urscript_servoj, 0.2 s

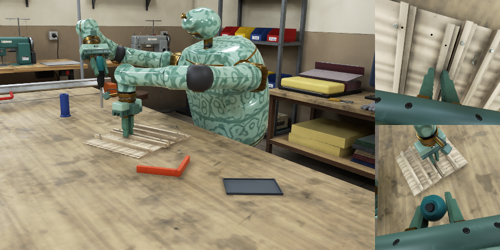R joints 118 51 -70 92 -92 107 -74, 576 -183 226, 0 60 -80, 100 -1 0, 29. L joints 117 17 -97 88 -117 103 -31, 578 42 29, 0 0 -100, -94 -35 0, 14. Torso joints 117. Base. Camera 1205 1282 439, -57 -78 -26, -81 58 2
servoj([2.0627, 0.8845, -1.2189, 1.6045, -1.6088, 1.8588, -1.3001]) # right
rq_move(187) # right
servoj([2.0425, 0.2908, -1.6886, 1.5334, -2.0340, 1.7997, -0.5392]) # left
rq_move(222) # left
set_torso([0.117])
set_base([0.000, 0.000, 0.0000])

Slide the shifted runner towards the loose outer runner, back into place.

servoj([2.0643, 0.8844, -1.2189, 1.6041, -1.6089, 1.8604, -1.3003]) # right
rq_move(252) # right
servoj([2.0428, 0.2928, -1.6884, 1.5365, -2.0334, 1.8004, -0.5386]) # left
rq_move(255) # left
set_base([0.000, 0.000, 0.0001])
